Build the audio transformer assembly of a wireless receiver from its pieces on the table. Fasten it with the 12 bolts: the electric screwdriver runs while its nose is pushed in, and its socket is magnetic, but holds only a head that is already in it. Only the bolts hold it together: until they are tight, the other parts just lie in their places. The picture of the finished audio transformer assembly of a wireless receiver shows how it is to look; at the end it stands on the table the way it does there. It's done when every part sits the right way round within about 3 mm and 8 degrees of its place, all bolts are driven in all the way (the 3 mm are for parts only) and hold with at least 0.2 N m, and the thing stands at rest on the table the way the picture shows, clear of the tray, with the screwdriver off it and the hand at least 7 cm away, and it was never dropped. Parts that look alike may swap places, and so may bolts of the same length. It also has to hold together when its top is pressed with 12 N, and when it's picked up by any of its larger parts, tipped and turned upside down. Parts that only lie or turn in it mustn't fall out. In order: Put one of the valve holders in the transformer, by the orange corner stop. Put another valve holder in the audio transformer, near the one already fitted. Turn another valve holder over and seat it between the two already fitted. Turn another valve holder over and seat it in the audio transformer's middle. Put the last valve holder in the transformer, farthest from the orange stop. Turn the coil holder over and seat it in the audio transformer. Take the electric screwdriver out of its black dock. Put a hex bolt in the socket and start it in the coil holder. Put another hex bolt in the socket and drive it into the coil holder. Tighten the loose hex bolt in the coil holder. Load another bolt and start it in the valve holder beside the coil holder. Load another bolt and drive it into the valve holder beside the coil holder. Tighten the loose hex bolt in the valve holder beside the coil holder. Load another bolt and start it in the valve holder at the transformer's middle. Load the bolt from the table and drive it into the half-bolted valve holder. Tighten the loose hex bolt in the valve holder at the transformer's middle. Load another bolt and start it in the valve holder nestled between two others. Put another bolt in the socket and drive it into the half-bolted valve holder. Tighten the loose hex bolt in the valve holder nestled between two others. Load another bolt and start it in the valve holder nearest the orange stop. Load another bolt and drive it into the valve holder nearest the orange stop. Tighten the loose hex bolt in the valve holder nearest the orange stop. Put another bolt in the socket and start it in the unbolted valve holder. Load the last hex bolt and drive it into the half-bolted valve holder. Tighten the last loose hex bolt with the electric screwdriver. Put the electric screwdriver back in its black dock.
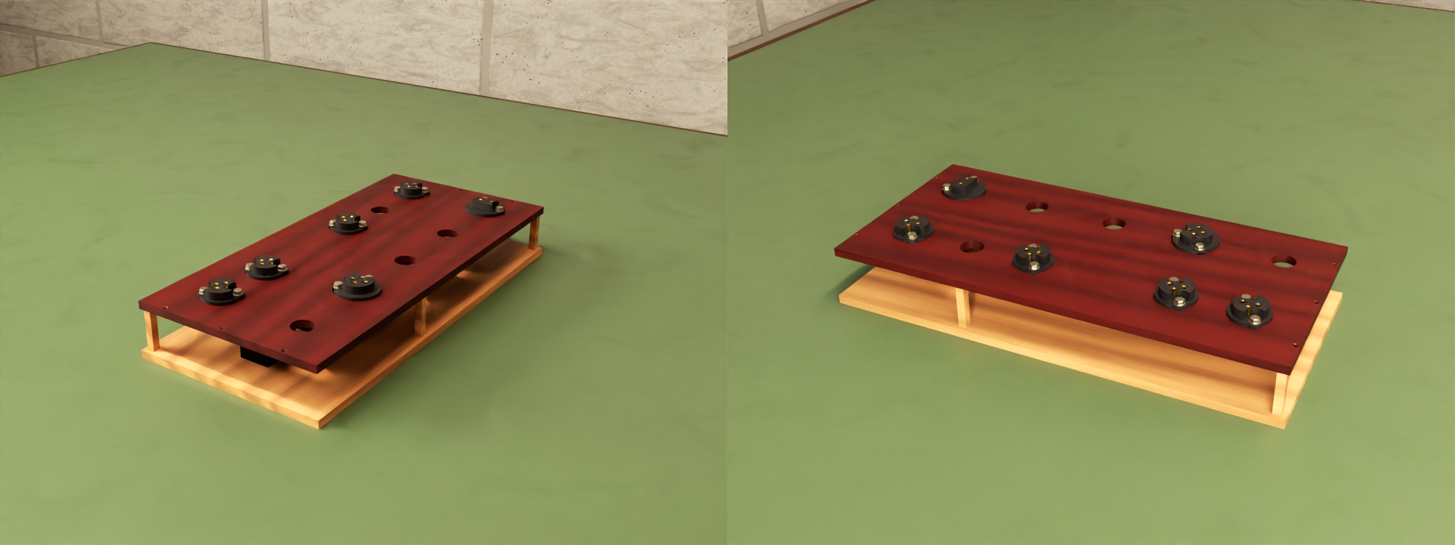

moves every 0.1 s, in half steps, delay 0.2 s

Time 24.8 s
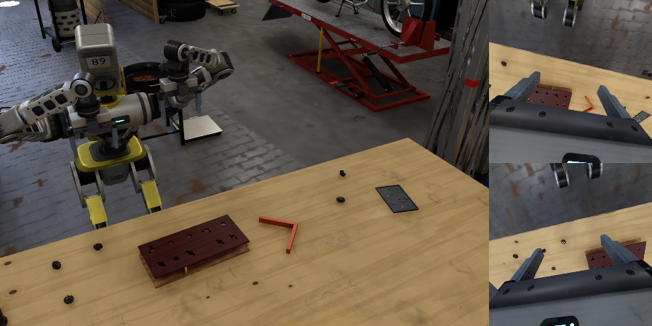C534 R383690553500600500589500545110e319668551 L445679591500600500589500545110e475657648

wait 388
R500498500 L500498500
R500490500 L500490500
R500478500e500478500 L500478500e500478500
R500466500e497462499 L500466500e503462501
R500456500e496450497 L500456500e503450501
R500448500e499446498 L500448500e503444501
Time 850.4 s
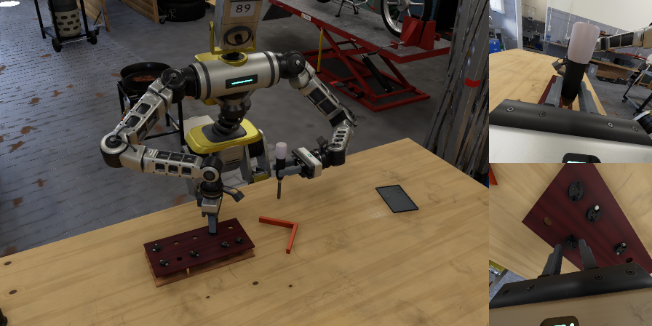C534 R473744527500600501489500401032e402681542 L521702546409499458458500591029e591709638

hold
hold
R497496504
hold
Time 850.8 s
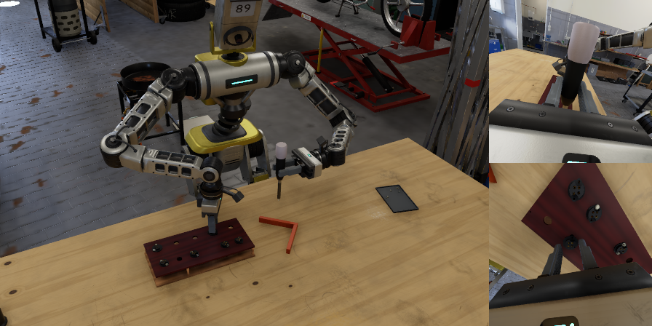C534 R473744527499600501489501401032e402681542 L521702546409499458458500591029e591709638

hold
hold
hold
hold
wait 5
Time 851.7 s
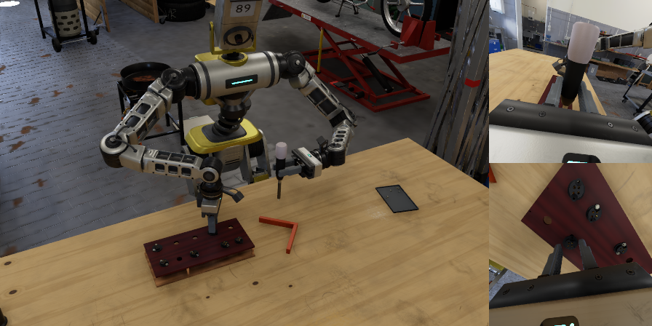C534 R473744527499600501489501401032e402681542 L521702546409499458458500591029e591709638

hold
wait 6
R497500504
R495506503497502499500
R493512504
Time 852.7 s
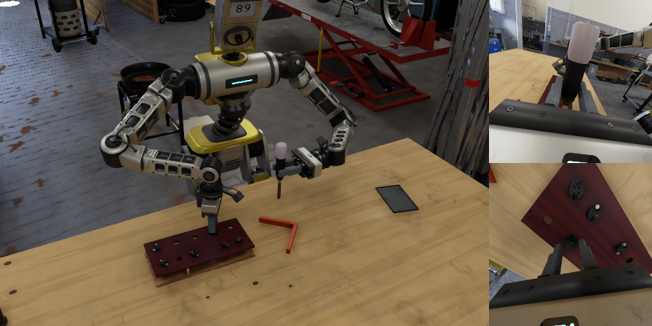C534 R473744527499600501489501401032e402681542 L521702546409499458458500591029e591709638

R495514503497502499500
R495512503
R498506505
R498502505
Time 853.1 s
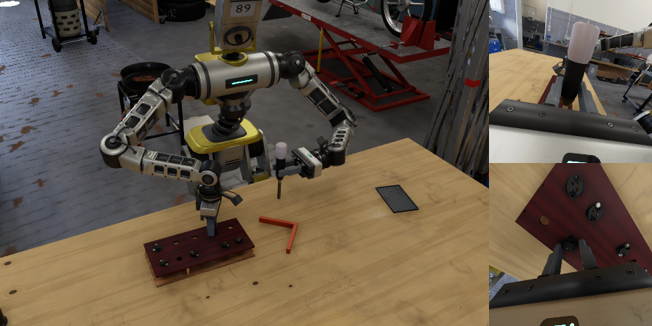C534 R472747527500600500488500401032e402682543 L521702546409499458458500591029e591709638

hold
hold
hold
hold
hold
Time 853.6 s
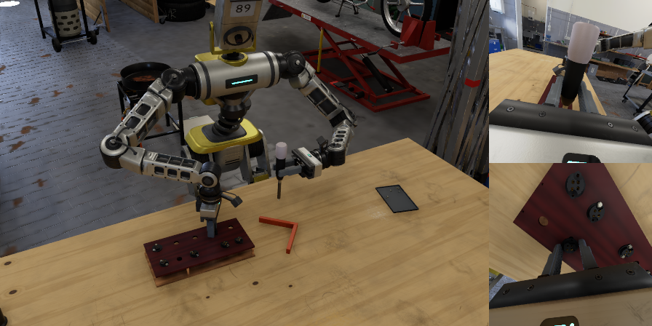C534 R472749527500600500487499401032e402682543 L521702546409499458458500591029e591709638

hold
hold
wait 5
R498492505
R499492507
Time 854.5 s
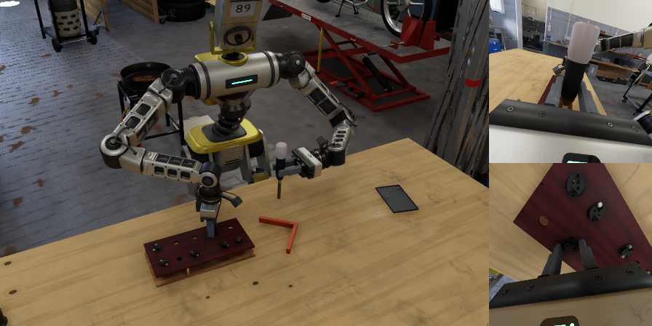C534 R472749527500600500487499401032e402682543 L521702546409499458458500591029e591709638

hold
hold
hold
hold
hold
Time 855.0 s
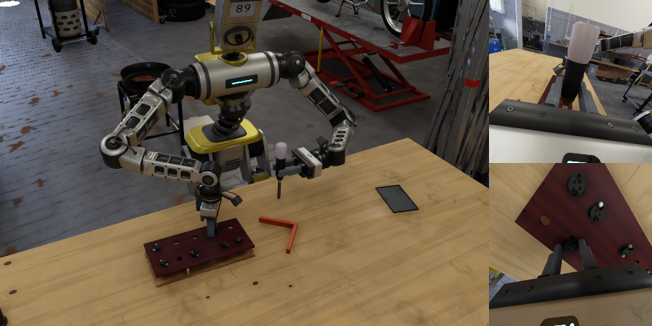C534 R472748528500600500488500401032e402682543 L521702546409499458458500591029e591709638

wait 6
R497496504500500500484
hold
hold
hold
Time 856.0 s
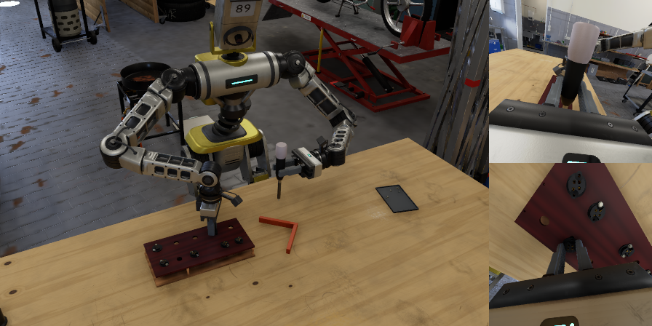C534 R472748528500600500487500401021e402682543 L521702546409499458458500591029e591709638

R498494505499500498494
hold
R497496504
R499496503
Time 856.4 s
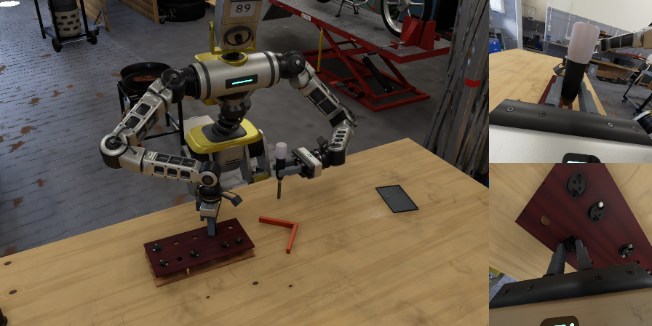C534 R472748528500600500488500401021e402682543 L521702546409499458458500591029e591709638

hold
R499494503498498501500
R500494504
hold
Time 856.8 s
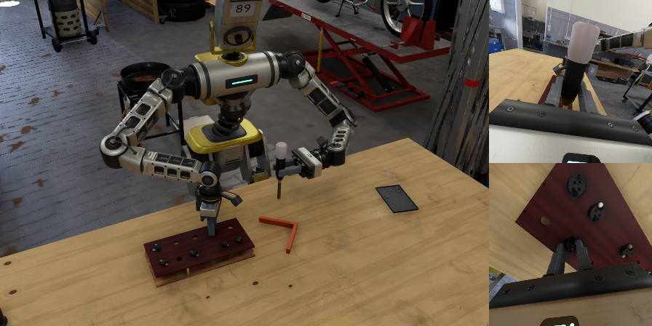C534 R472748528500600500488500401021e402682543 L521702546409499458458500591029e591709638

R500496504500498500500
hold
hold
hold
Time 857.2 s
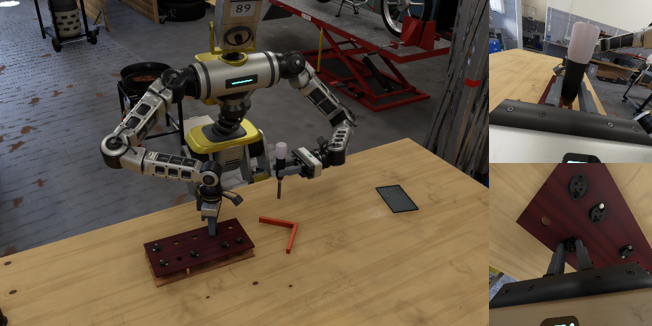C534 R472748528500600500489500401021e402682543 L521702546409499458458500591029e591709638

R499496503
hold
hold
hold
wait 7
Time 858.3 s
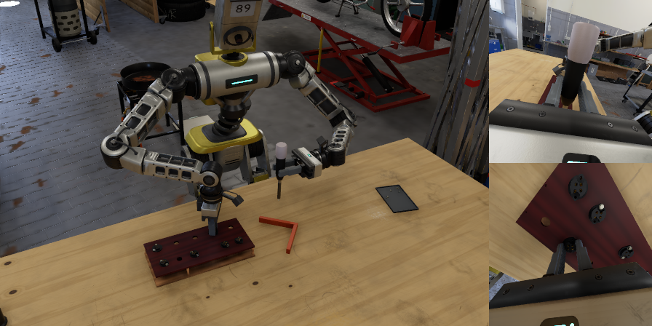C534 R472748528500600500489500401021e402682543 L521702546409499458458500591029e591709638

hold
hold
hold
hold
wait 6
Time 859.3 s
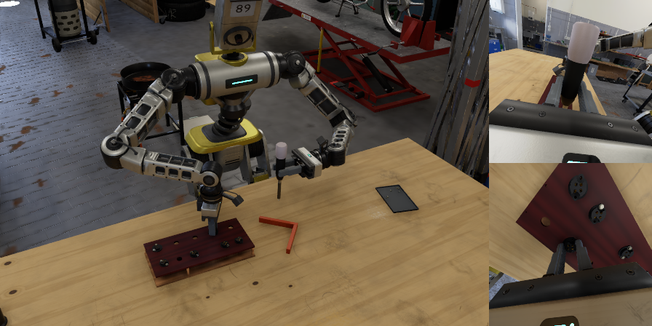C534 R472748528500600500489500401021e402682543 L521702546409499458458500591029e591709638

hold
hold
hold
hold
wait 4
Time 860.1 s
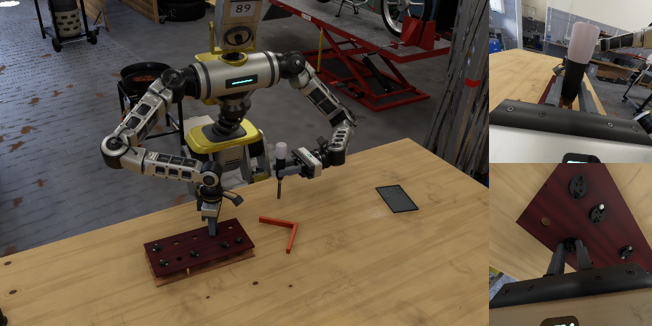C534 R472748528500600500489500401021e402682543 L521702546409499458458500591029e591709638

hold
hold
hold
hold
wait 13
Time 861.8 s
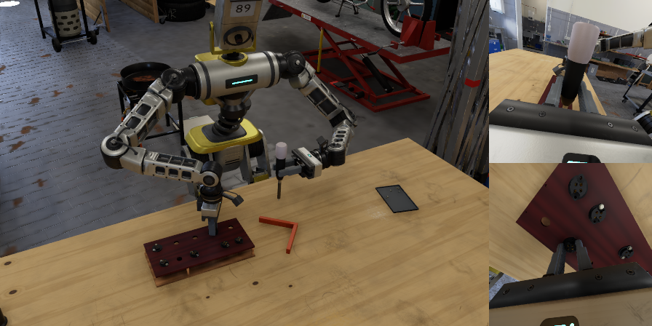C534 R472748528500600500489500401021e402682543 L521702546409499458458500591029e591709638

hold
hold
R498496505500500500515
R498496505500500500508
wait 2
R497494504 L497494504
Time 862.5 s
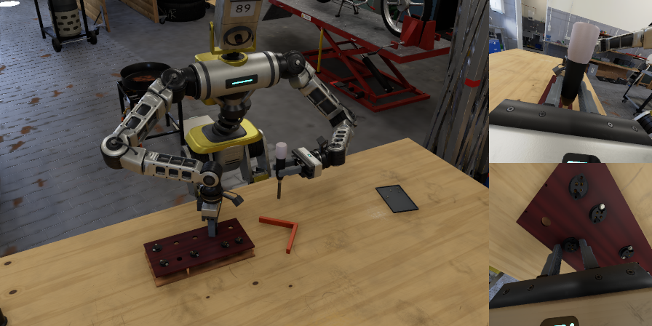C534 R472748528499600500489500401029e402682543 L521702546409499458458500591029e591709638

R497490504 L496494500
R497484504 L494494496
R499474503 L492494493
R499460503 L492492488
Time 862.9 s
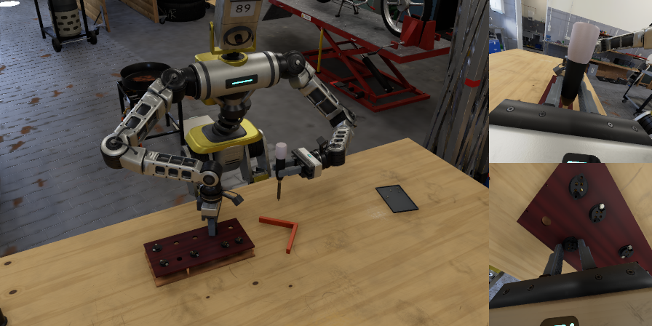C534 R472747528499600500489500401029e402682543 L521702545409499458458500591029e591709638

R498442501497502499500 L489490483
R497426504 L485490479
R499410503500506500500 L484492477499500498500
R504400503500510500500e505460484 L484492477
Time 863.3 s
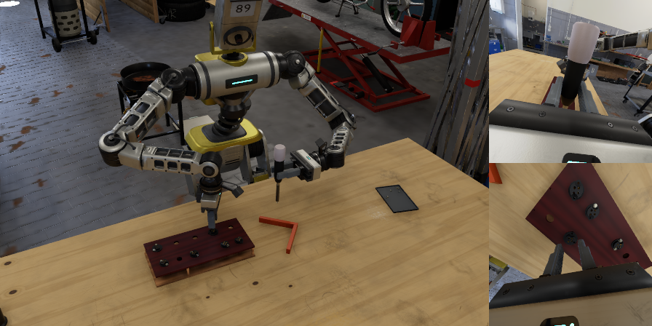C534 R472738527500600499488499401029e402680542 L520701541409499458458500591029e589709634

R506394504500512500500 L483492475
R506396504500514500500 L485494474
R510396502500514500500 L487494473
R512396501500514500500e524452481 L487492475
